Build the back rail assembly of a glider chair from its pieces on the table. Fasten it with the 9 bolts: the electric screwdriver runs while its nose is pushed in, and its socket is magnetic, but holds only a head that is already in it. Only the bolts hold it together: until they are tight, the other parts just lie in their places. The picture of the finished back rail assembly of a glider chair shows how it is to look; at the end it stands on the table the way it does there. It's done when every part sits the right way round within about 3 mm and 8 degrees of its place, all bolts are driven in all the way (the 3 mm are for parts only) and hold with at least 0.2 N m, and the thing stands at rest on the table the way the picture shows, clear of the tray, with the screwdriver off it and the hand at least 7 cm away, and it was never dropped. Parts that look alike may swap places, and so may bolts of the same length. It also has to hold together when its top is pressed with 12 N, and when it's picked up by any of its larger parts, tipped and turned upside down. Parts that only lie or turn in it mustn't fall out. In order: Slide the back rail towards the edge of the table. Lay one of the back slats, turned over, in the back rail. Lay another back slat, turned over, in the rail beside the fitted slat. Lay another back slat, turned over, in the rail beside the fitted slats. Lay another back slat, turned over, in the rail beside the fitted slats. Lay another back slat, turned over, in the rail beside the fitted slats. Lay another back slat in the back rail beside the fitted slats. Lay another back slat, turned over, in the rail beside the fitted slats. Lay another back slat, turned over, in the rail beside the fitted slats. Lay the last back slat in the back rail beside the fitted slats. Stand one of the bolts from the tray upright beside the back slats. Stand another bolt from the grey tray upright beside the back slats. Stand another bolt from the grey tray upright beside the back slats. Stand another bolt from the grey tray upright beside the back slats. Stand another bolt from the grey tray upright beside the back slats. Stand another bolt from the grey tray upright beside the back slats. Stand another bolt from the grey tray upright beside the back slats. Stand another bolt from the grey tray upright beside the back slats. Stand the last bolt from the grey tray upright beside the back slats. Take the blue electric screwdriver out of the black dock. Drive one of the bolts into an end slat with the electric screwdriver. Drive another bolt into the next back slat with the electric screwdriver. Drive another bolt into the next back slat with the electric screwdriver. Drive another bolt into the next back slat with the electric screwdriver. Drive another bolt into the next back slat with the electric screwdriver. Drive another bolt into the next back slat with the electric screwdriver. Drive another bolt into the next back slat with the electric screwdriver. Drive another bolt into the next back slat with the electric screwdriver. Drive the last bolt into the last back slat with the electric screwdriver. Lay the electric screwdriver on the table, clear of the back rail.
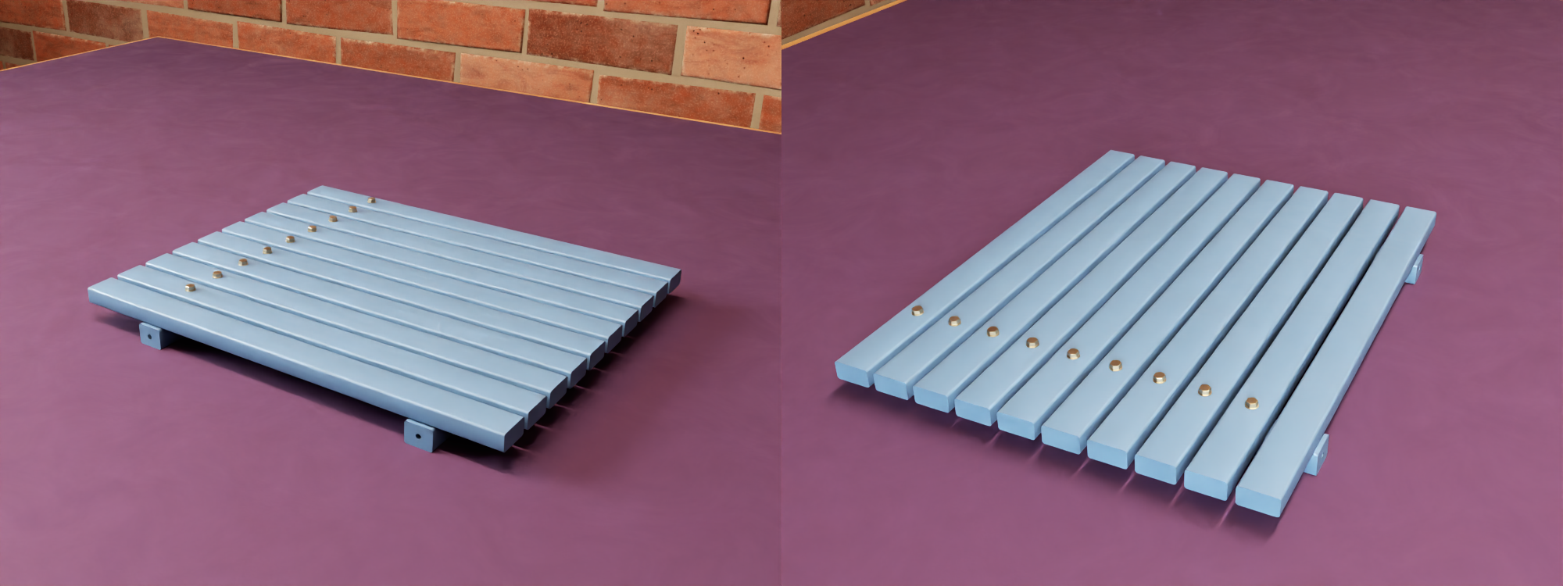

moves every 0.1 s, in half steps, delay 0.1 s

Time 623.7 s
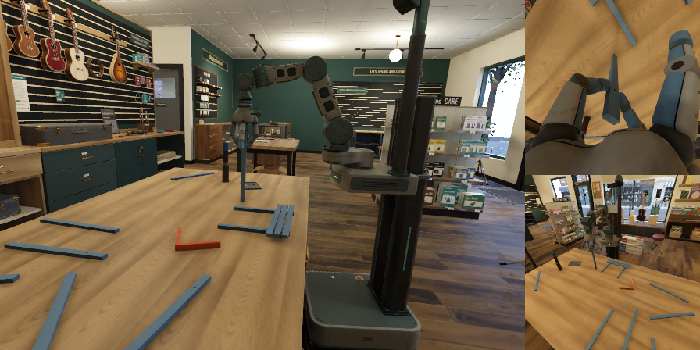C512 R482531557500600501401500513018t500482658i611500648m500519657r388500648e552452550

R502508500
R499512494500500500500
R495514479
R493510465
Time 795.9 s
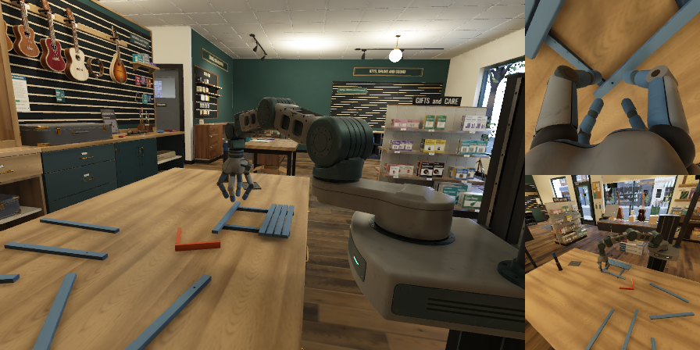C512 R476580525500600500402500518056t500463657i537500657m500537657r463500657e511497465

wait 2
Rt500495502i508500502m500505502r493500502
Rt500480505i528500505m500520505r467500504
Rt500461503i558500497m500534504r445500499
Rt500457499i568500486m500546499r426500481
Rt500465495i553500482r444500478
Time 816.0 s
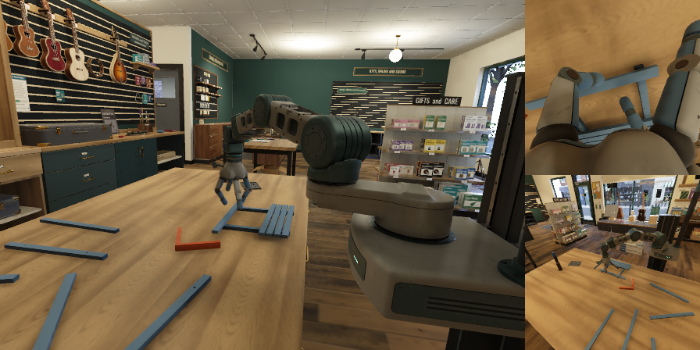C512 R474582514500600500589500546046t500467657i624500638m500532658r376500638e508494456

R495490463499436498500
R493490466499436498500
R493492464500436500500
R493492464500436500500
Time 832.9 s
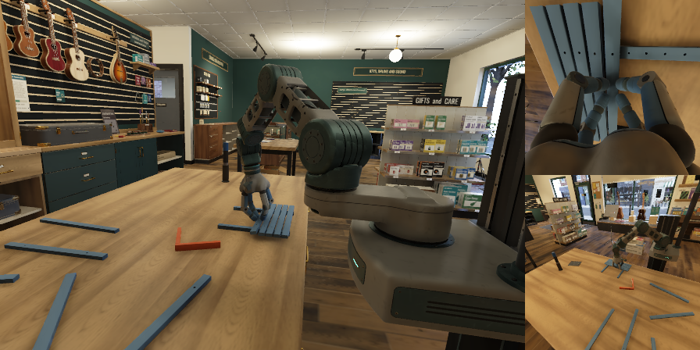C512 R501588492519598496445514582022t500480656i521500656m500521656r480500656e511478444

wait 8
Rt500509495i485500492m500485492r515500492
R500500500t500501499i495500497m500494497r505500497
Rt500493501i506500501m500506501r494500501
Rt500490502i510500502m500510502r489500502
R500498500t500490502i511500502m500511502r488500502
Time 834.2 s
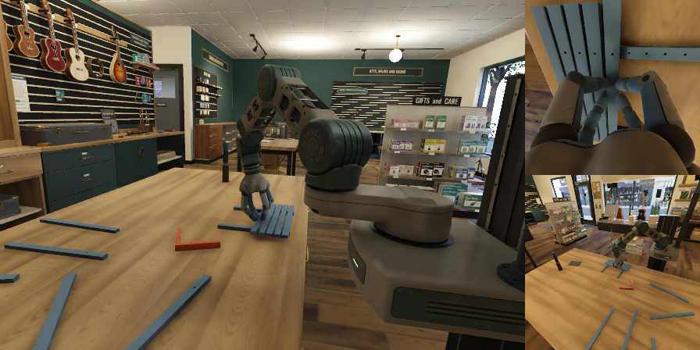C512 R501588492519598496445514582027t500476656i522500656m500522656r478500656e511478445

Rt500495501i506500501m500507501r492500501
Rm500502500r495500500
Rr499500500
Rr501500500
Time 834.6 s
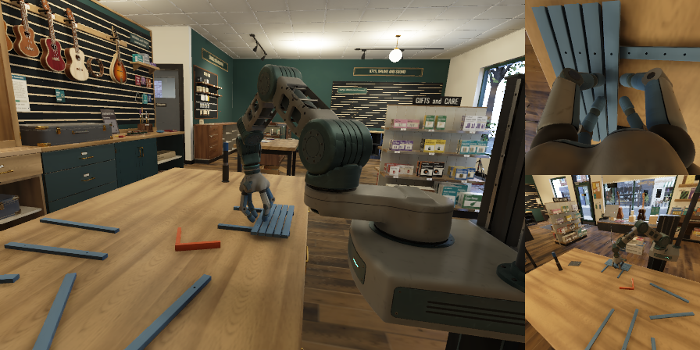C512 R501588492519598495445515582043t500469658i530500657m500531657r468500658e511478445

R500498500
R500494500
R500486500501500502500
R499476498501500506500t500497500i503500500m500503500r497500500
R501464493502500510500t500493500i507500500m500507500r493500500
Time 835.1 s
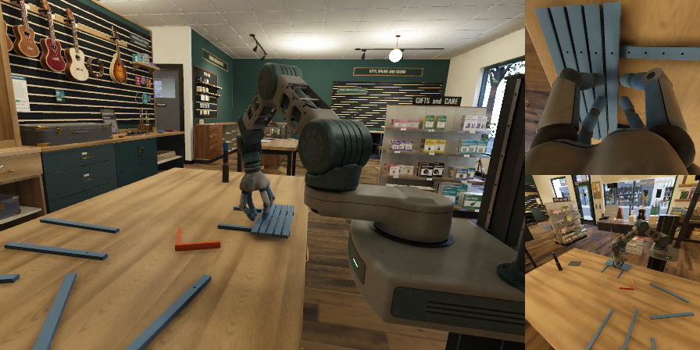C512 R501584492516599496445512583046t500468658i532500657m500532657r468500658e512476443

R501454488505500515500
R500450485505500517500m500504500r496500500
R500454485504502518500
R500466489503500516500
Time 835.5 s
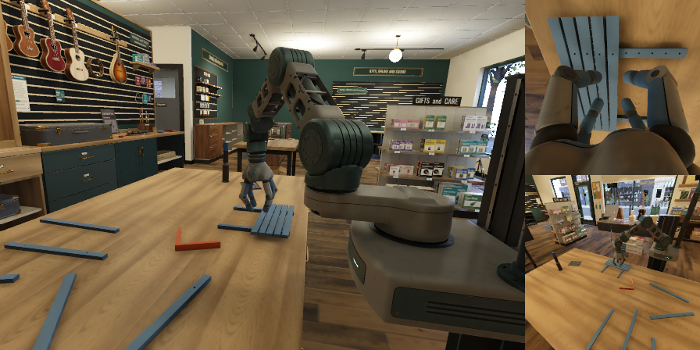C512 R500574489504600500444502583056t500462658i537500657m500537658r463500658e518467436

R502478495502500510500
R501488497500500504500
hold
hold
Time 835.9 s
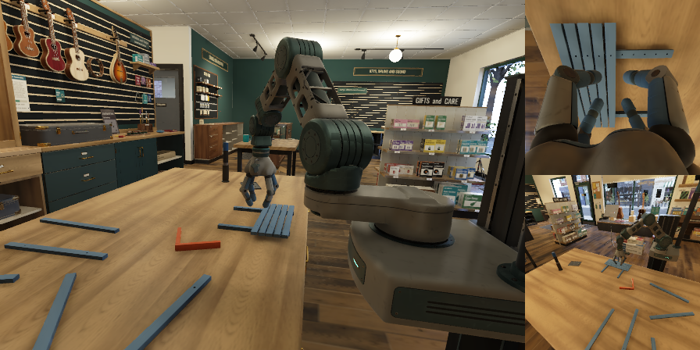C512 R500572488500600500444500583056t500462658i537500657m500537658r463500658e521464434

hold
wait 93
R499500498
R497496493
R494490481
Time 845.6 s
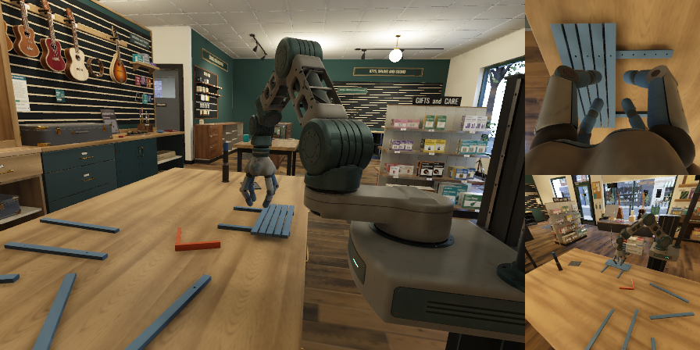C512 R500572488500600500444500583056t500462658i537500657m500537658r463500658e521464433

R487486462500502500500
R478486442
R470492422500502500500
R464496409500504500500
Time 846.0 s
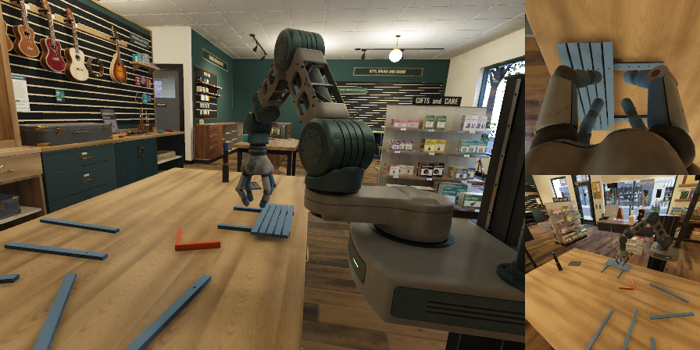C512 R496570476500600500445500584056t500462658i537500657m500537658r463500658e519460424

R461498403
R461498402500502500500
R462500401500504500500
R463500403
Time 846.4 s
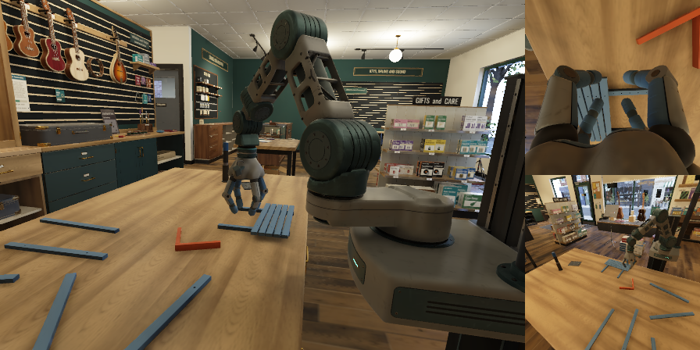C512 R488569455500600501448499585056t500462658i537500657m500537658r463500658e517456409

R463500403498502501500
R463500403498504501500
R463500403
R463500403499504498500
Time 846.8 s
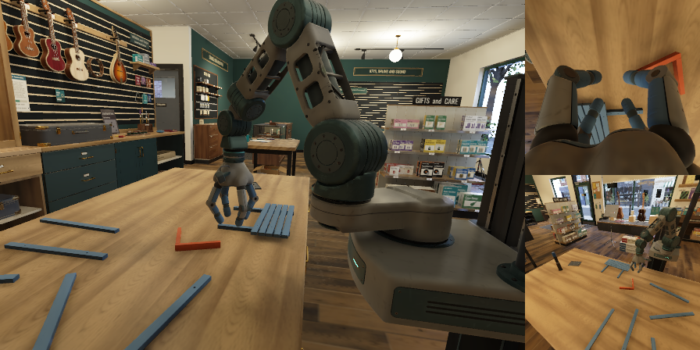C512 R480569434500600501450499587056t500462658i537500657m500537658r463500658e516454396

R466500404
R466498404500502500500e497500440
R463496403498502501500
R462494401498504501500
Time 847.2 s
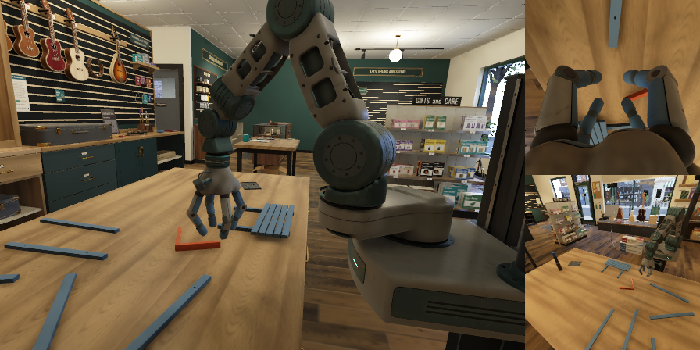C512 R472569413500600501452499588056t500462658i537500657m500537658r463500658e515454384

R463496403
R464498400500502500500
R464500400500504500500
R463502403
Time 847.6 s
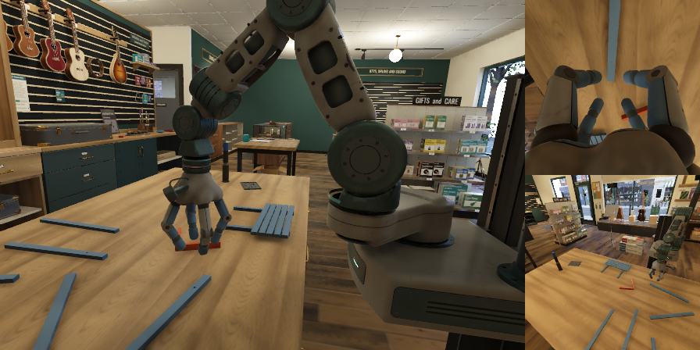C512 R464568392501600501455499589056t500462658i537500657m500537658r463500658e514455373

R464502404498502501500
R466500404498502501500
R465502402500504500500
R465502402
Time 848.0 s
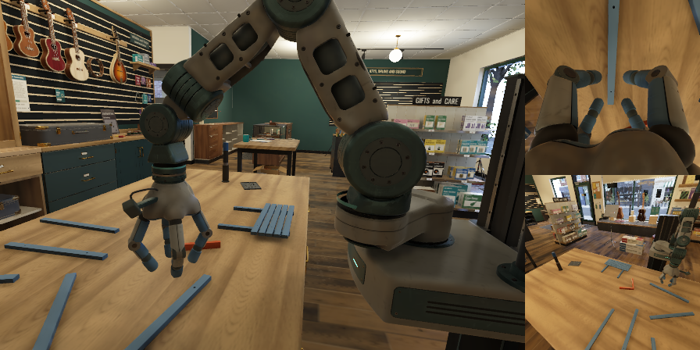C512 R456569371501600501457500590056t500462658i537500657m500537658r463500658e510457364

R467500401499502503500
R465498402499502503500
R467500412500504500500
R471502425
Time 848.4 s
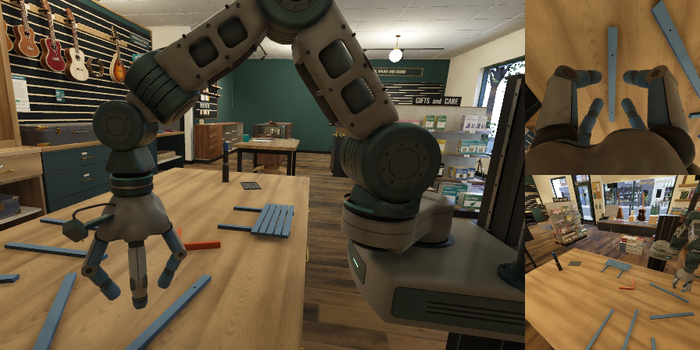C512 R449569350501600501459499591056t500462658i537500657m500537658r463500658e507461354

R480502445498502501500
R488500464e497512479
R495500483
hold
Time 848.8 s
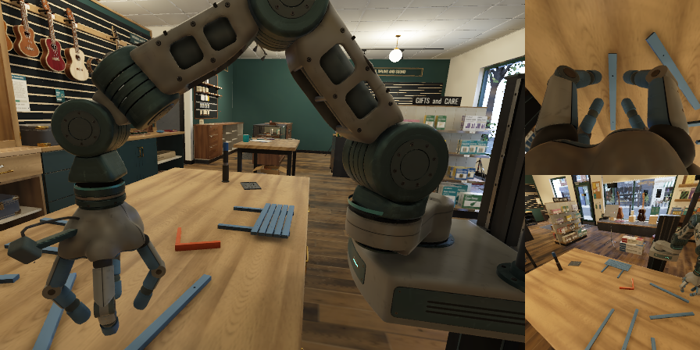C512 R446569341501600501460500592056t500462658i537500657m500537658r463500658e505464349

hold
hold
hold
hold
hold
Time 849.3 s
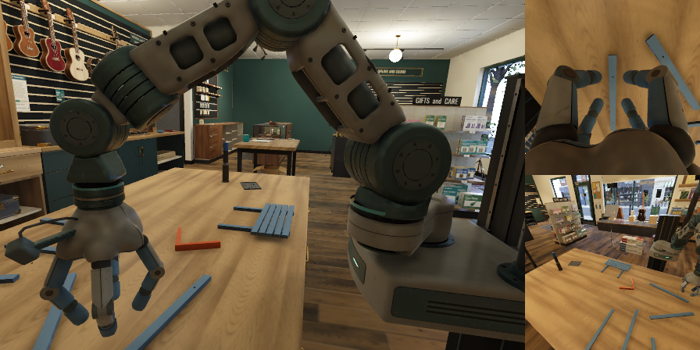C512 R446569342500600500460500592056t500462658i537500657m500537658r463500658e505464350

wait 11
R502504504
R503508507
R506518519
R511530530
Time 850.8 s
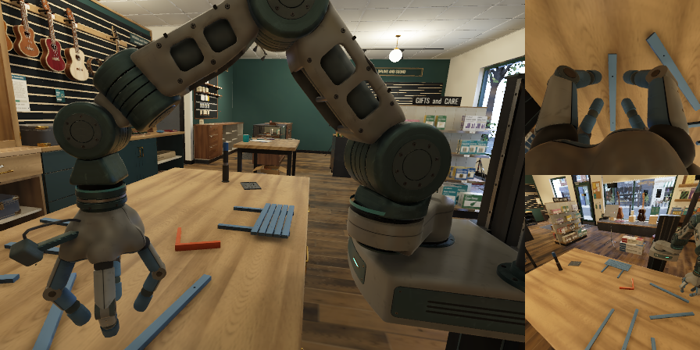C512 R447571344500600500460500592056t500462658i537500657m500537658r463500658e505464350

R514536537
R513538540
R513540540
R515540539
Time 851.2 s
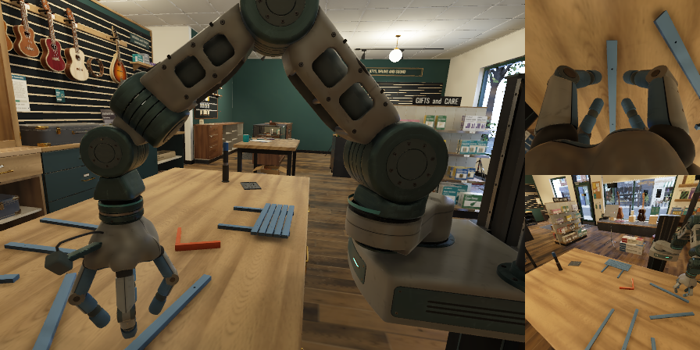C512 R449579352500600500460500592056t500462658i537500657m500537658r463500658e502465354

R516538537
R515536535
R511534526
R507530516
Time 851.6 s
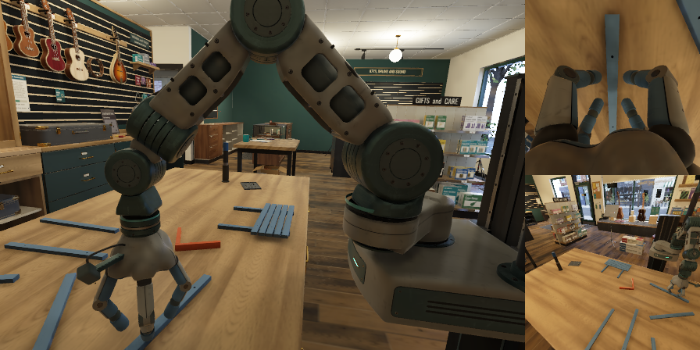C512 R453587359500600500460500592056t500462658i537500657m500537658r463500658e499468358

R503524507
R501520502
R500514500
R498510501
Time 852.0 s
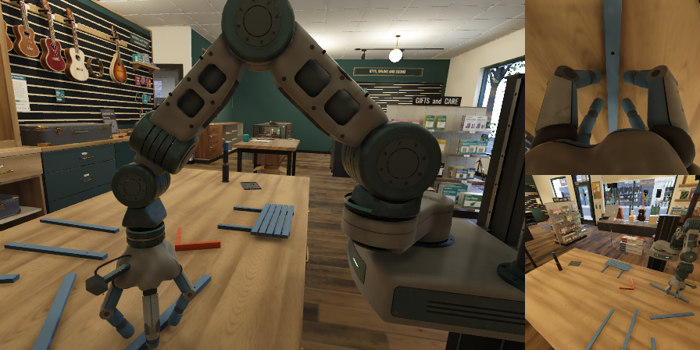C512 R453592360500600500460500591056t500462658i537500657m500537658r463500658e497470358

hold
hold
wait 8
Rt500506500i495500500m500495500r505500500
hold
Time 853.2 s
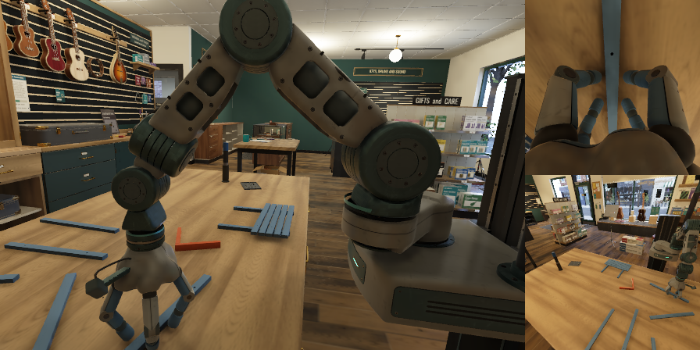C512 R453593360500600500460500592056t500463658i537500657m500537658r463500658e497470359

Rt500506500i495500500m500495500r505500500
Rt500506500i495500500m500495500r505500500
Rt500506500i495500500m500495500r505500500
Rt500506500i495500500m500495500r505500500
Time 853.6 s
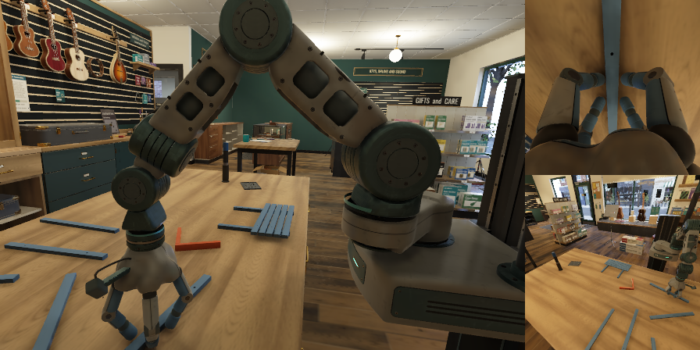C512 R453593360500600500460500592041t500471658i531500657m500531658r469500658e497470359

Rt500506500i495500500m500495500r505500500
R500500500t500501500i495500500m500495500r505500500
Ri495500500m500495500r505500500
Rt500499499i500500499m500500499r505500500
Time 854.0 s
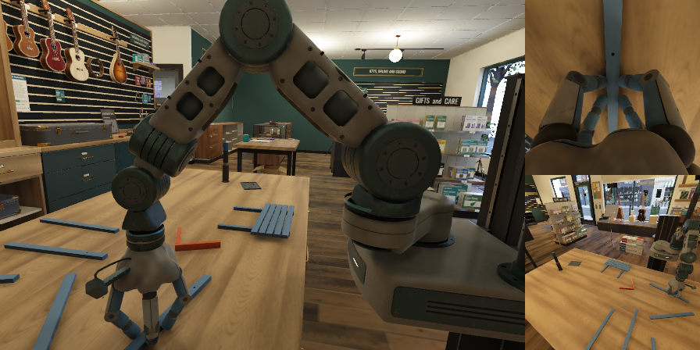C512 R453592360500600500460500591032t500475658i526500658m500526658r475500658e497470359

Rt500505498i496500498m500496498r504500498
Rt500508497i492500496m500492496r508500496
Rm500491497
hold
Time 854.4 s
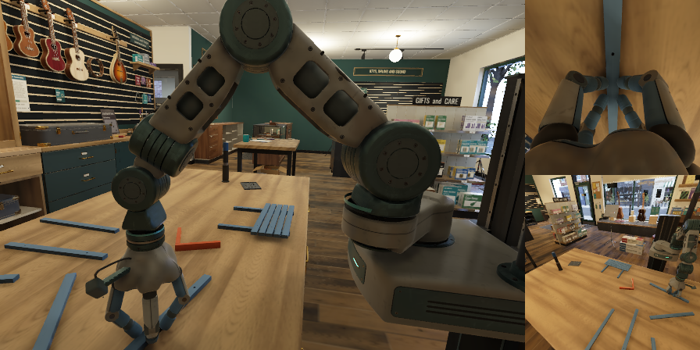C512 R453592360500600500460500592024t500479656i522500656m500522656r479500656e497470359

Ri495500498
Rt500504499i494500498m500494498r505500498
Ri493500497m500493497r506500497
Rt500505498i492500497m500492497r508500497
Rt500506497i491500496m500491496r509500496
Rt500507497i490500496m500489495r510500496
Ri488500495m500488495r511500495
Rt500508496i487500494m500487494r512500494
Rt500509496i486500493m500486493r513500493
Rt500510495i485500492m500485492r515500492
Ri484500492m500484492r516500492
Rt500511494i483500491m500482491r517500491
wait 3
R500500500t500511495
R501496502
